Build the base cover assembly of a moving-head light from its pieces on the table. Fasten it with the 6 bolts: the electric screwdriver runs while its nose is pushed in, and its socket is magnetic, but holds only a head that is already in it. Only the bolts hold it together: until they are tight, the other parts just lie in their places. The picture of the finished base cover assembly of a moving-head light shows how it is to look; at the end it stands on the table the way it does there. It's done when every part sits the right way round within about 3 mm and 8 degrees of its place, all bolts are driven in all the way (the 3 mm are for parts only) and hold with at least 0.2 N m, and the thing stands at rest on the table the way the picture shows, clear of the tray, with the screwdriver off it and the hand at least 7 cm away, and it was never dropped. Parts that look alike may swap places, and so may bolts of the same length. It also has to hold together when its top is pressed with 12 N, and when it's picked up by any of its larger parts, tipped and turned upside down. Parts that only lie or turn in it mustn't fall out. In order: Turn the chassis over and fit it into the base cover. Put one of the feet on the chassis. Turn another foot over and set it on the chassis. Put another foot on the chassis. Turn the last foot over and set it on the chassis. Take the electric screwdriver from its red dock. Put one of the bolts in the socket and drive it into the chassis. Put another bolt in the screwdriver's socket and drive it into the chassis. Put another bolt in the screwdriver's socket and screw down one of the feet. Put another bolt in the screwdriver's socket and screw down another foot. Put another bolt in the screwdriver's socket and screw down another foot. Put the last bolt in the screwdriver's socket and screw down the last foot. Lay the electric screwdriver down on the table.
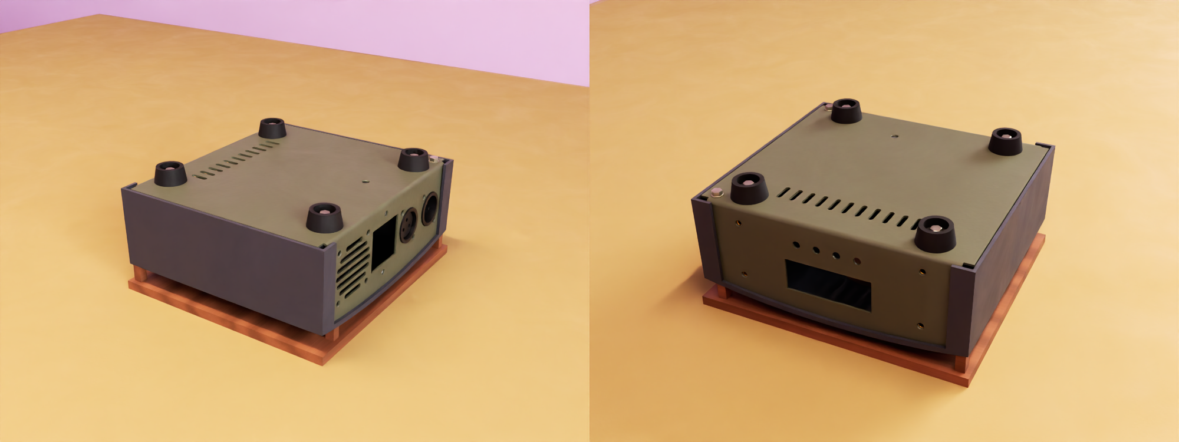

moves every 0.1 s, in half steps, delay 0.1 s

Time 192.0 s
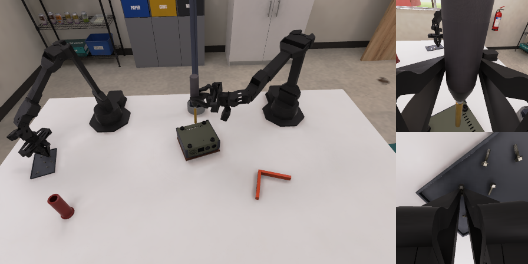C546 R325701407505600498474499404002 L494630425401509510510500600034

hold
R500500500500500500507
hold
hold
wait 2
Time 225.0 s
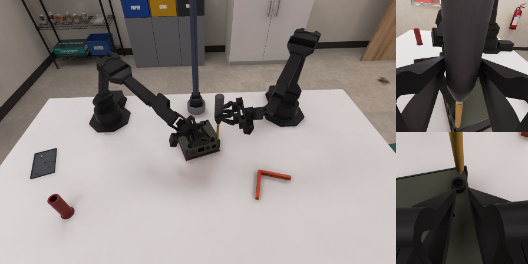C546 R511678413571569518517508402014 L519646414401511493493501600034

L498498501
L501498497
L504504500
L509512504
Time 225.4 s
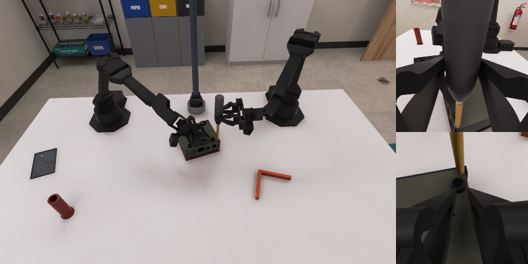C546 R511678413571569518517508402014 L519647414401511493493501600034

L509518504
L505518501
hold
hold
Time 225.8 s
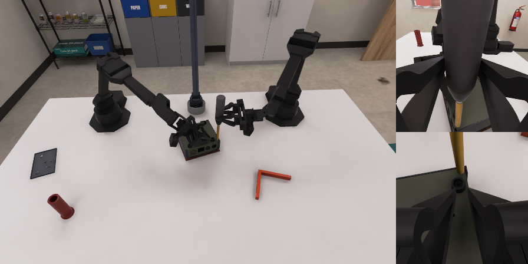C546 R511678413571569518517508402014 L519648414401509492492502600034

hold
hold
hold
hold
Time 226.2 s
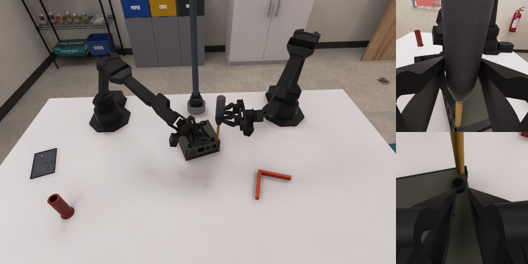C546 R511678413571569518517508402014 L520648414401509492492501600034

hold
hold
hold
hold
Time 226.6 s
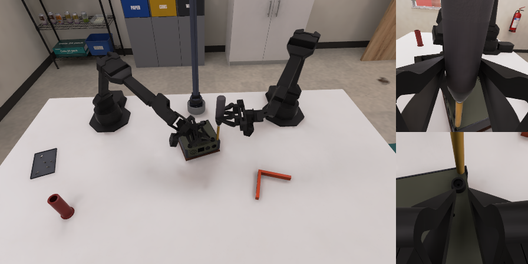C546 R511678413571569518517508402014 L520648414401509492492501600034

hold
hold
hold
hold
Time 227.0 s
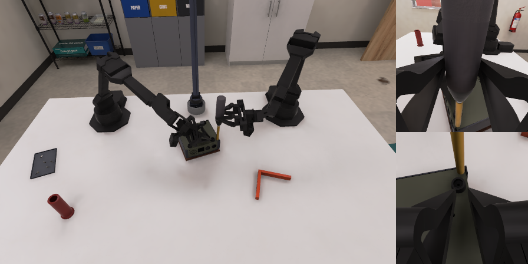C546 R511678413571569518517508402014 L520648414401509492492501600034

hold
hold
hold
hold
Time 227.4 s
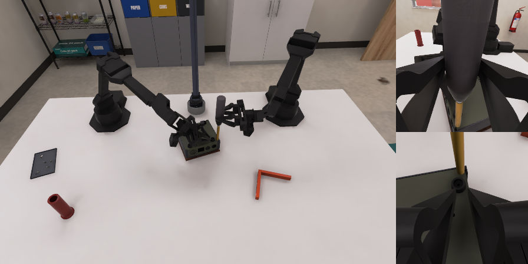C546 R511678413571569518517508402014 L520648414401509492492501600034

hold
hold
hold
hold
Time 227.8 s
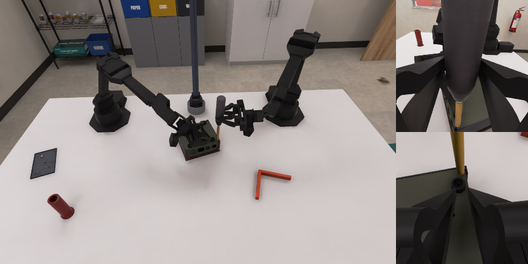C546 R511678413571569518517508402014 L520648414401509492492501600034

hold
hold
hold
hold
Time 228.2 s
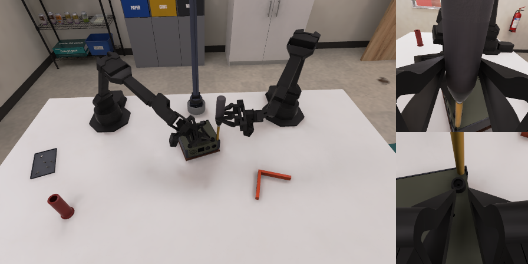C546 R511678413571569518517508402014 L520649414401509492492501600034

hold
hold
hold
hold
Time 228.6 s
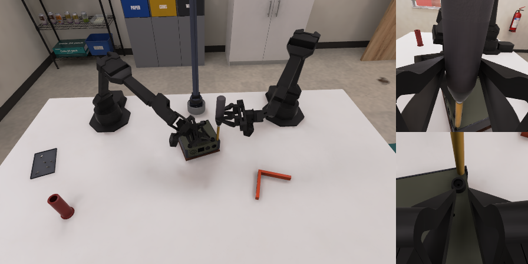C546 R511678413571569518517508402014 L520649414401509492492501600034

hold
hold
hold
hold
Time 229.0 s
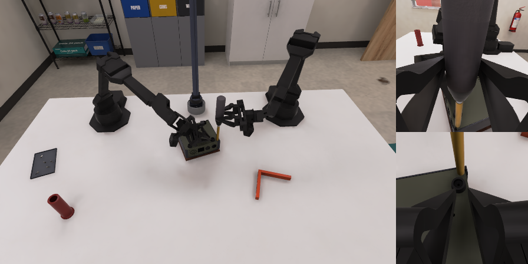C546 R511678413571569518517508402014 L520649414401509492492501600034

hold
hold
hold
hold
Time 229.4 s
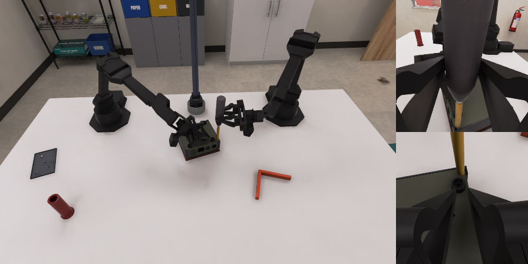C546 R511678413571569518517508402014 L520649414401509492492501600034

hold
hold
hold
R496446498
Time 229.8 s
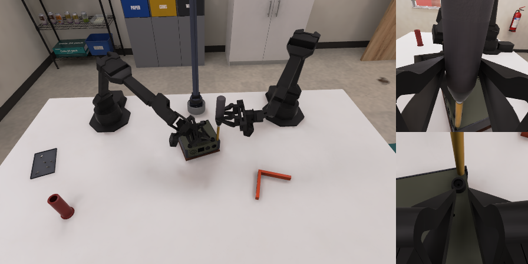C546 R511678413571569518517508402014 L520649414401509492492501600034

R480436493
R452426489493504495500
R418416483488508495500
R390418483484512500500
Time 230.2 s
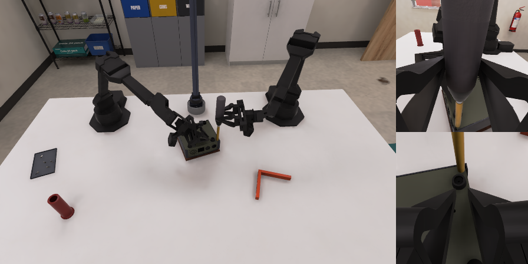C546 R509677413570569518516508402014 L520649414401509492492501600034

R370432483481514504500
R358446483481516507500
R351460483480518509500
R349466484480518509500
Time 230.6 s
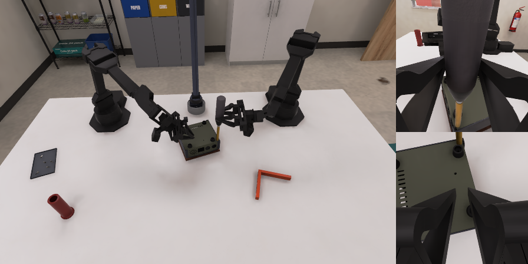C546 R491672411567573510510504401014 L520649414401509492492501600034

R348470485481518511500
R348474489482516513500
R347480492485516514500
R349484491487516514500
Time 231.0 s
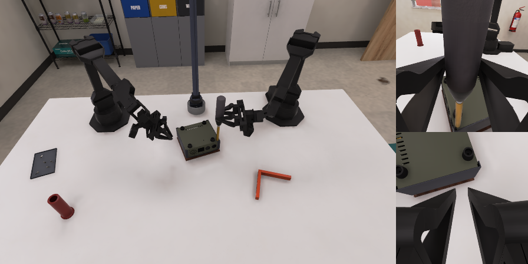C546 R468672409561579499502497400014 L520649414401509492492501600034

R351488490488514516500
R351490487488514516500
R354492488490514518500
R354492488491514517500
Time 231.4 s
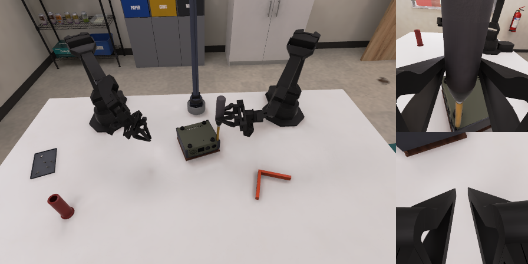C546 R445673407553585491495493400014 L520649414401509492492501600034

R352494489491514517500
R348498489494514517500
R345498489494516517500
R342500488497516518500
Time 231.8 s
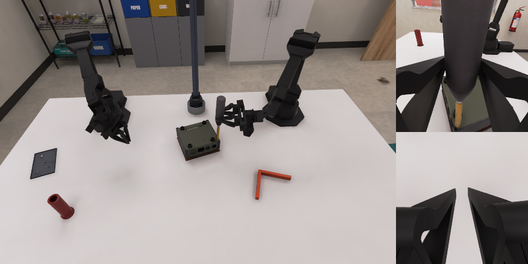C546 R423675405543589486489490401014 L520649414401509492492501600034

R345500489497516518500
R345502489498516517500
R346506486501514518500
R344510482503514517500
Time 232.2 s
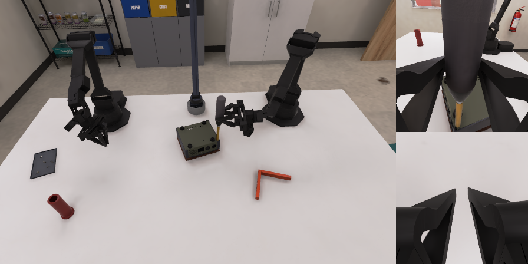C546 R400677403533593483482489402014 L520649414401509492492501600034

R343512481506516518500
R343514481506516518500
R343514485507516517500
R344516487507516517500
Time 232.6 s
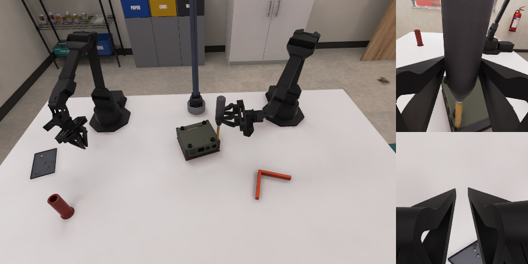C546 R376679401523596484476489403014 L520649414401509492492501600034

R342520488509516516500
R341522489511514515500
R339522490513514514500
R344522491512514512500
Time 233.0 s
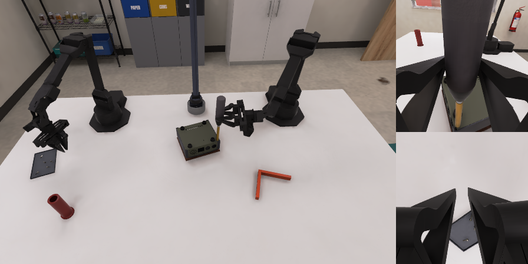C546 R353683399513598487470492405014 L520649414401509492492501600034

R349520491513514511500
R367522490511512510500
R395528492508510507500
R429530493506506506500
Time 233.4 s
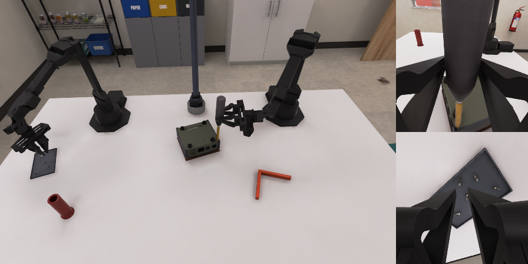C546 R331687398507600494463497407014 L520649414401509492492501600034

R459530494
R478528494
R489524497
R496520500
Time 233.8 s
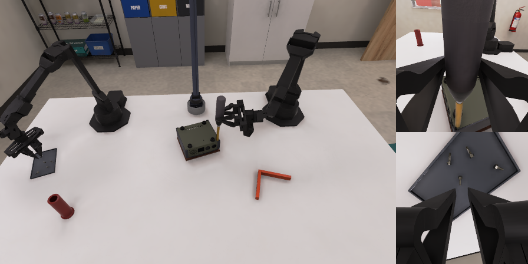C546 R323692398506600497461499408014 L520649414401509492492501600034

hold
hold
R498502501500500500500
R498500501
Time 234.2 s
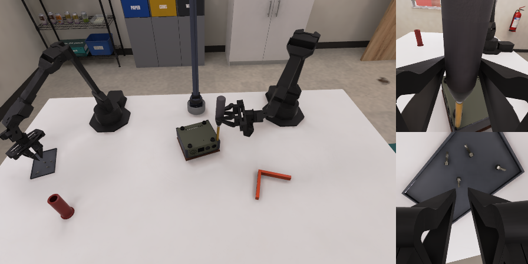C546 R323695398505600496461499408014 L520649414401509492492501600034

hold
hold
hold
hold
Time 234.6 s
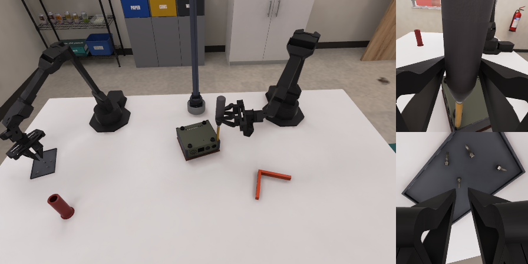C546 R323695398505600496460499408014 L520649414401509492492501600034

L503510501
L505514501
hold
hold
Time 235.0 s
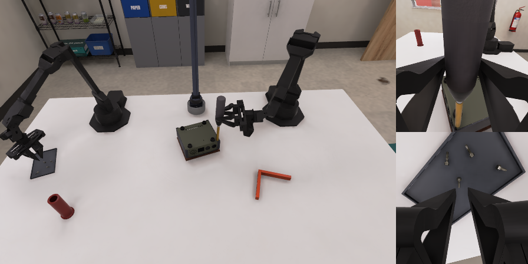C546 R323695398505600496460499408014 L520649414401509492492501600034

hold
hold
hold
hold
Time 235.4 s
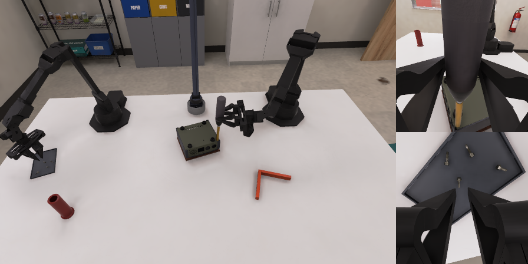C546 R323695398505600497460499408014 L520649414401508492492501600034

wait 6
R498500501500504500500 L504504500499500498500
R499506503500508500500 L506488499498498501500
R500512504500516500500 L505470497494498506500
R504522507503522501500 L505450497491498508500
R503524505503522501500 L504438500487498510500
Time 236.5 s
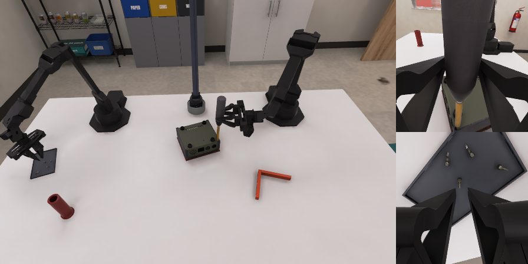C546 R323696398505600497458499409014 L520649414401508492492501600034

R502524503 L504434500
R503520501 L504422500
R503516501498502501497 L504408500
L504408500
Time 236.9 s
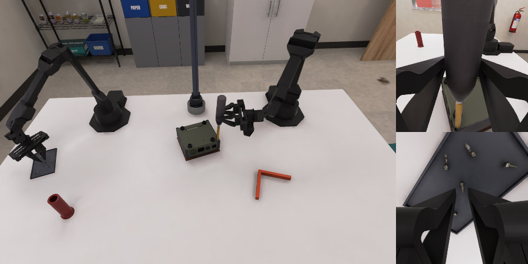C546 R324699399505600498449500414014 L520647414401508492492502600034

R502506499498500501497 L504416500
L504428500
R501502497500500500497 L504438500
hold
